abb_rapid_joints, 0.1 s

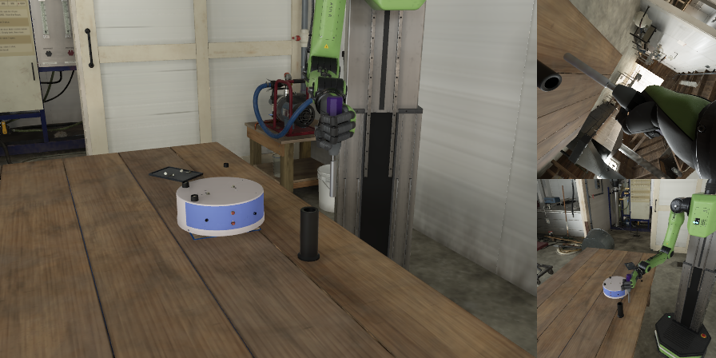R joints 3 6 92 -16 -85, 610 -247 267, 77 -62 -15, 61 78 -14, 0, tips 36 65 102, 20 38 68, 6 38 67, -9 34 63. Torso joints 886. Base. Camera 1628 -306 508, -95 -3 -31, -3 100 -1
MoveAbsJ [2.6,6.0,91.8,-15.8,-85.1], vmax, fine, tool0;
g_MoveTo 0.0;
Set_thumb [35.7,65.4,101.7];
Set_index [20.1,38.4,68.1];
Set_middle [5.6,37.9,67.0];
Set_ring [-9.4,33.5,63.4];
Set_torso [886.1];
Set_base [0.0,0.0,0.0];

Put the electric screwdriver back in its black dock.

MoveAbsJ [2.5,5.9,92.1,-16.3,-84.9], vmax, fine, tool0;
Set_thumb [33.8,70.8,98.7];
Set_index [22.0,45.4,54.2];
Set_middle [5.5,45.9,55.0];
Set_ring [-9.4,42.5,49.4];
